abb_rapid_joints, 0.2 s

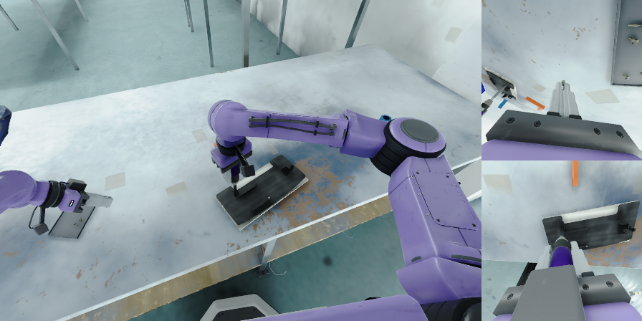R joints 90 26 90 99 -57 -110 79, 475 -38 155, 4 -3 -100, 50 -87 4, 37. L joints 116 80 40 99 -38 -57 -29, 485 359 67, 21 -53 -82, 68 69 -27, 2. Torso joints 710. Base. Camera 125 -10 660, 61 -8 -78, -14 -99 0
T_ROB_R: MoveAbsJ [90.1,25.6,89.5,99.0,-56.7,-110.1,79.3], vmax, fine, tool0;
T_ROB_R: g_MoveTo 36.8;
T_ROB_L: MoveAbsJ [116.4,80.3,40.2,99.0,-37.8,-56.8,-28.9], vmax, fine, tool0;
T_ROB_L: g_MoveTo 2.3;
Set_torso [710.5];
Set_base [0.0,0.0,0.0];

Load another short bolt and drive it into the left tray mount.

T_ROB_R: MoveAbsJ [92.0,22.1,86.8,101.1,-58.9,-112.1,85.8], vmax, fine, tool0;
T_ROB_R: g_MoveTo 0.7;
T_ROB_L: MoveAbsJ [115.7,85.0,38.5,106.6,-37.8,-43.0,-17.7], vmax, fine, tool0;
T_ROB_L: g_MoveTo 5.4;
